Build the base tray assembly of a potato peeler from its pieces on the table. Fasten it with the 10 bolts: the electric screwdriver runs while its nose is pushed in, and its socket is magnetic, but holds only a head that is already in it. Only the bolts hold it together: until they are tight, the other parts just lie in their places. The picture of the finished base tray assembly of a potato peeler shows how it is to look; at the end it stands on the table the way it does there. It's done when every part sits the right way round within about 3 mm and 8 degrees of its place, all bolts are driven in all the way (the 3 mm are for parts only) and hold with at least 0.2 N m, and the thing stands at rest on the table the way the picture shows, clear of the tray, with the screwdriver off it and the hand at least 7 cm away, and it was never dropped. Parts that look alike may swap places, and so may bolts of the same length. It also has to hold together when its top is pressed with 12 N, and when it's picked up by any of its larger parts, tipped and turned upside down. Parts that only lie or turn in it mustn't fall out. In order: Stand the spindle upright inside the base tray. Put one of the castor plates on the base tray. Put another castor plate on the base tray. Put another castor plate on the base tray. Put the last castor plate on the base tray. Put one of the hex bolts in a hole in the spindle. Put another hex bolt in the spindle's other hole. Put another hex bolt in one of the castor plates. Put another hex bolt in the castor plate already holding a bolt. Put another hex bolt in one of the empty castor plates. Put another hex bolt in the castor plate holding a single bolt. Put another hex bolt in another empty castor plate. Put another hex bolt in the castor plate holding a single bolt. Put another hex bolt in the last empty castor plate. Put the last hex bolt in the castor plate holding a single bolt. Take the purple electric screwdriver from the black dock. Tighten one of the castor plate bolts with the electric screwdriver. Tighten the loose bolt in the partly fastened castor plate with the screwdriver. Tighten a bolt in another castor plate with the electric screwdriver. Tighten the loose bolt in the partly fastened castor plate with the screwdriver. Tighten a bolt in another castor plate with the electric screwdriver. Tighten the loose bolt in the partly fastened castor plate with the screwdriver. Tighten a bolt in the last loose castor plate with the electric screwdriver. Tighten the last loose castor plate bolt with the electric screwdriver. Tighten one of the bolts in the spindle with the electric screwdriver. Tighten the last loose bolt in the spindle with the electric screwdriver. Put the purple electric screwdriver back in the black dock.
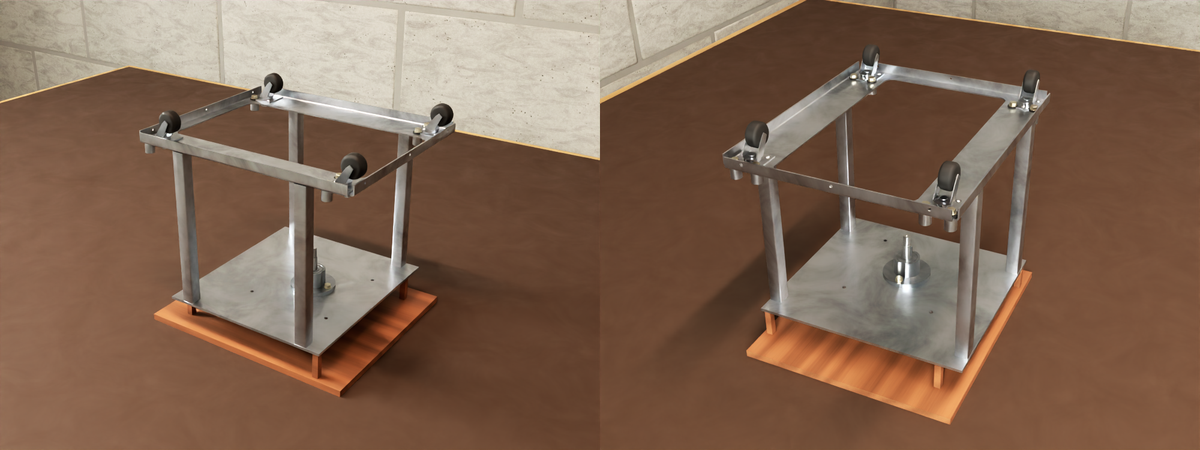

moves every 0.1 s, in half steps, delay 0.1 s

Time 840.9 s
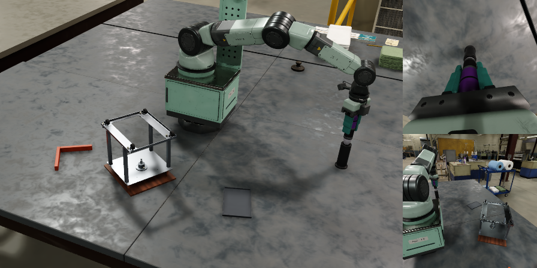C532 R646718616499600501580500560033e573633641

R502420499
R500412500
R489418498
R473428497501504502500
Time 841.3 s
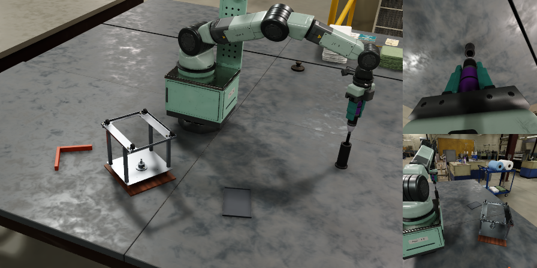C532 R646701615499600501580500560033e571626643

R452448495502508506500
R433462496504510509500
R419476494505512511500
R411480492508512511500
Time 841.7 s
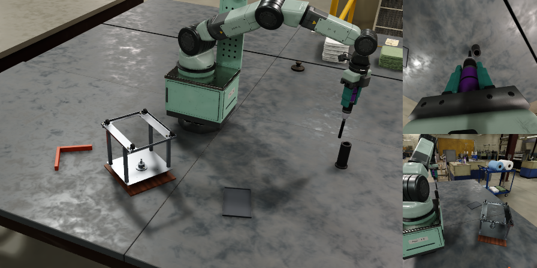C532 R638690615497600501582502557033e564615642

R405482494508512511500
R402484494508514511500
R405486494507514510500e440458491
R403486491507514510500
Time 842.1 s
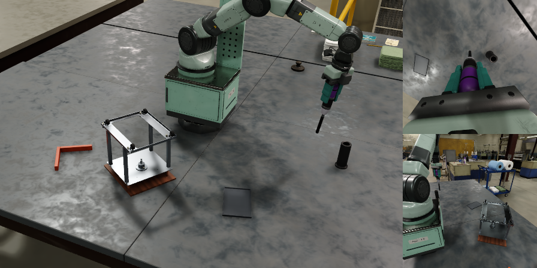C532 R617686614489599508587506549033e552604641

R404486493506512508500
R401486492506512508500
R398486492506514508500
R395484491506514505500
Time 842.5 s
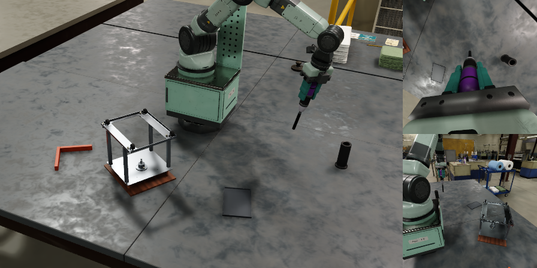C532 R596683612484598514591509541033e539596640

R397482493505512504500
R398482495505512504500
R397482493506514501500
R397482493504514499500
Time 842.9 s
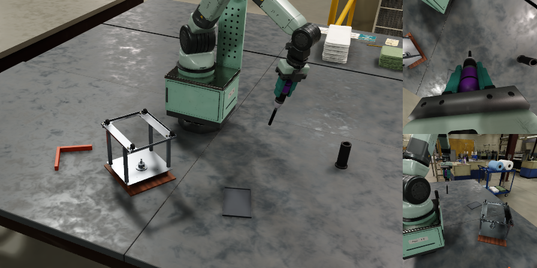C532 R577681611483597518594511533033e526587644

R399484486504512499500
R403484481503512498500
R401484472502514496500
R403482468500514497500
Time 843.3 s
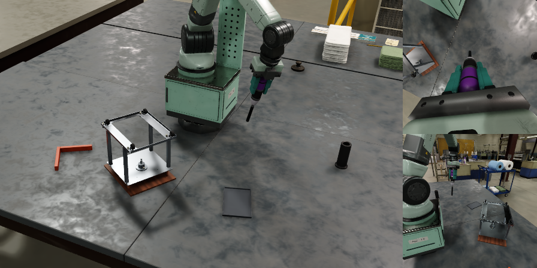C532 R553677608486596524597508523033e515582649

R401482468500512497500
R399482469499512496500
R398484475497512495500
R399484479497512495500
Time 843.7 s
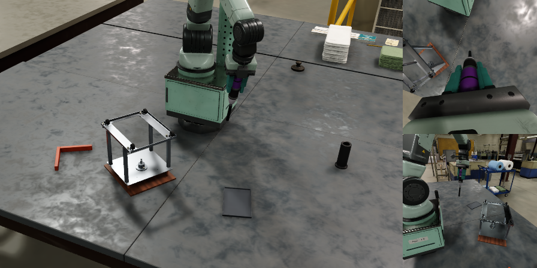C532 R532674602492597525599505513033e506579653

R399486486497510495500
R397484493494510495500
R398484502494510495500
R396484506493510497500
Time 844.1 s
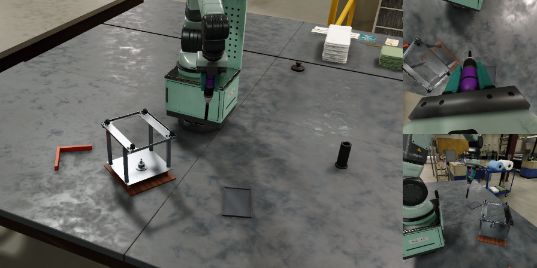C532 R513671599497597523600501506033e500577658

R401486512493510497500
R401484519492512499500
R401484527492512499500
R400482532490510500500
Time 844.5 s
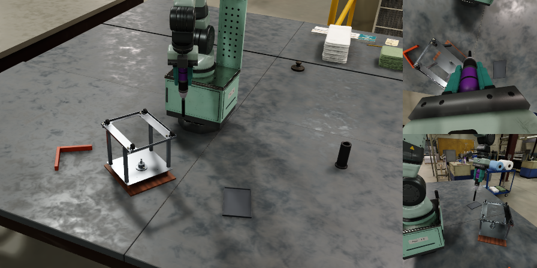C532 R489668601502599516600498497033e495575665

R406484540490510500500
R408486546490512503500
R411490551488512504500
R418496554489512505500
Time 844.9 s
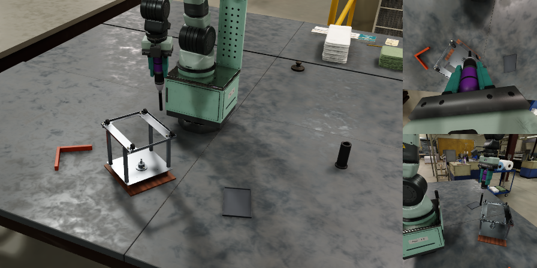C532 R469665610503600508599497489033e494573674

R434502549491510504500
R450508541493508505500
R469508525495506503500
R484508512
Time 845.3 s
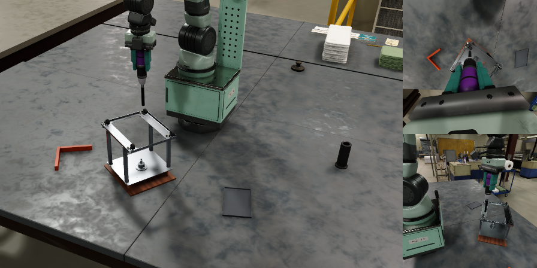C532 R455665619501600501598499483033e495571681

R495504503
hold
hold
R500498500
hold
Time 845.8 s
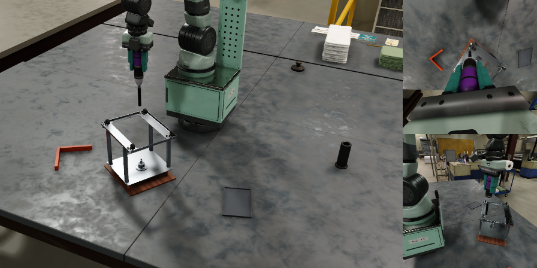C532 R452667622500600500598500481033e495571681

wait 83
R500504503
R500508507
R501512512
R501512512
R500512507
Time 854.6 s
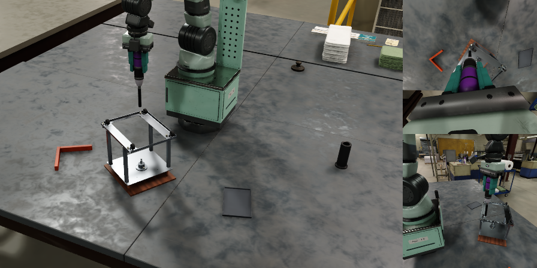C532 R452669623500600500598500481033e495571681

R500512503
R500512500
R500512500
R500508500
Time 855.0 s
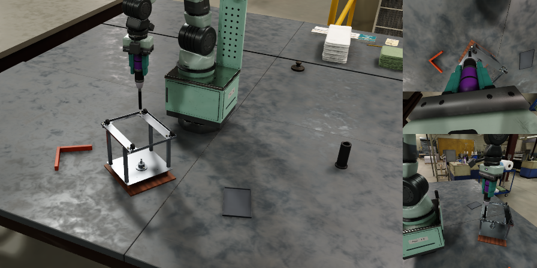C532 R452672624500600500598500481033e494571680

R500506500
hold
R500502500
R500502500
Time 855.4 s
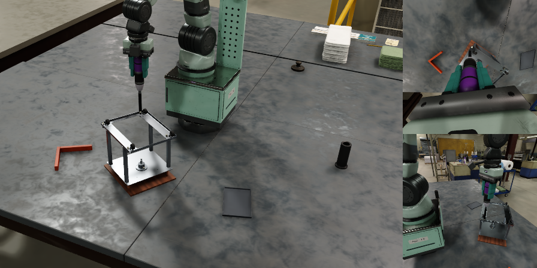C532 R452674624500600500598500481033e493572680

hold
R502500499
hold
R500500500
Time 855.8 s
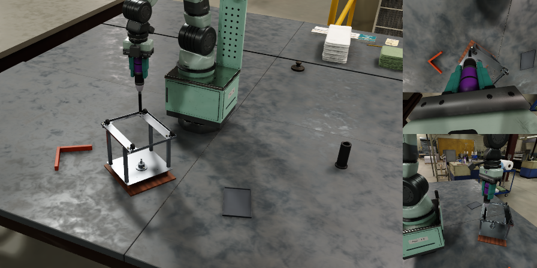C532 R452674624500600500598500481033e493572679

hold
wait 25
R500502500
R500506500
R500510500
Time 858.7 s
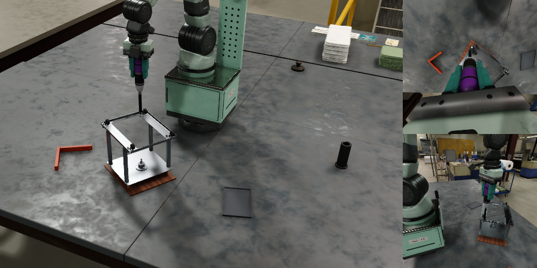C532 R452675624500600500598500481033e493572679

hold
hold
hold
R500506500
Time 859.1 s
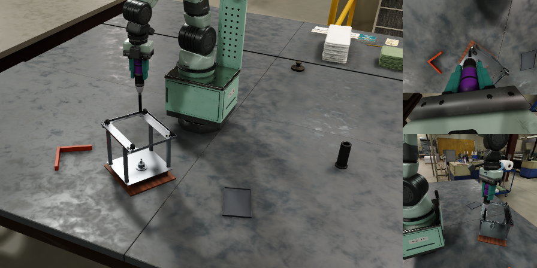C532 R452676624500600500598500481033e493572679

hold
R500506500
R500506500
R500506500
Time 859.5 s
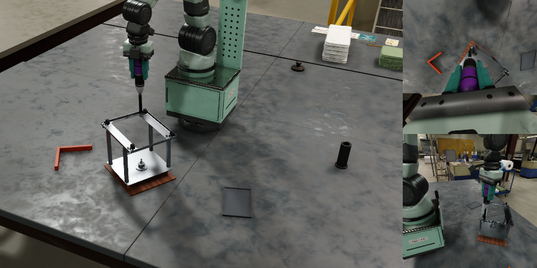C532 R452676624500600500598500481033e492572678

hold
hold
hold
hold
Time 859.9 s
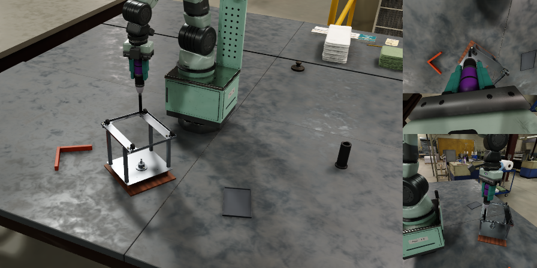C532 R452676624500600500598500481033e492572678

hold
R500506500
hold
R500506500
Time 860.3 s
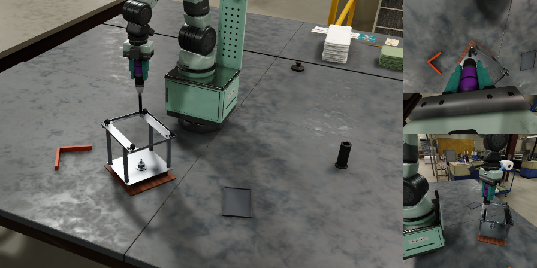C532 R452676624500600500598500481033e492572678

R500506500
hold
R500506500
R500508500
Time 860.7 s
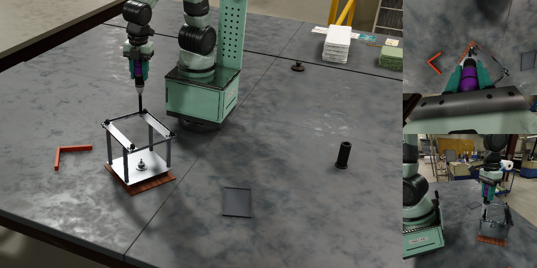C532 R452676624500600500598500481033e492572678

hold
hold
hold
hold
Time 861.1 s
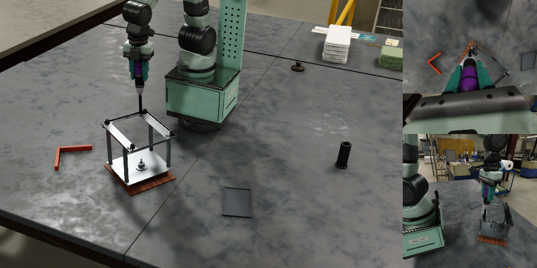C532 R452677624500600500598500481033e492572678

R500506500
hold
R500508500
hold
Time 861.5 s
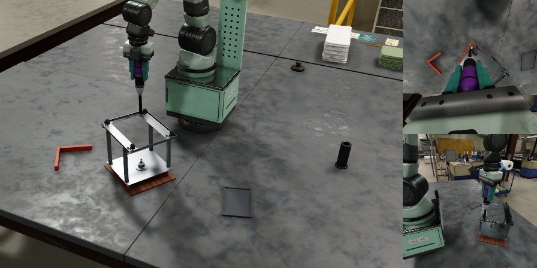C532 R452677624500600500598500481033e492572678

hold
hold
hold
R500506500
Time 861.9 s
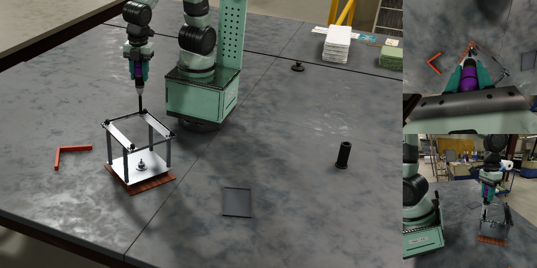C532 R452677624500600500598500481033e492572678

hold
hold
R500508500
hold
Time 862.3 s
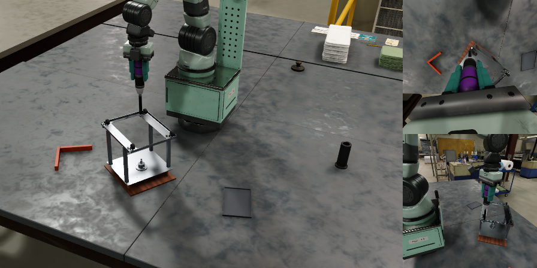C532 R452677624500600500598500481033e492572678

R500506500
hold
hold
hold
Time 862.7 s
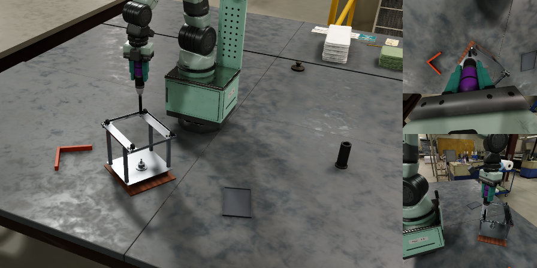C532 R453677624500600500598500481033e492572678

hold
hold
hold
hold
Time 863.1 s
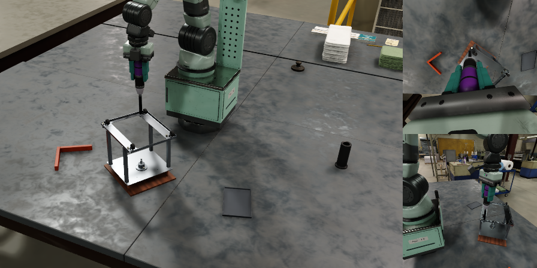C532 R452677624500600500598500481033e492572678

hold
hold
hold
hold
hold
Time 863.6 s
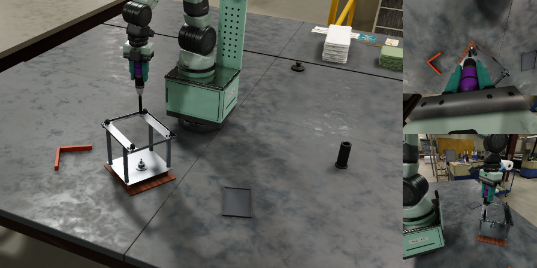C532 R452677624500600500598500481033e492572678

hold
hold
hold
hold
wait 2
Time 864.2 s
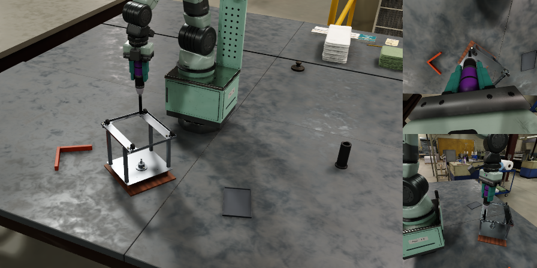C532 R452677624500600500598500481033e492572678

hold
hold
hold
hold
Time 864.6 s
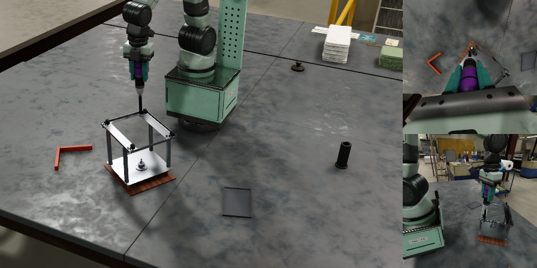C532 R452677624500600500598500481033e492572678

hold
hold
hold
hold
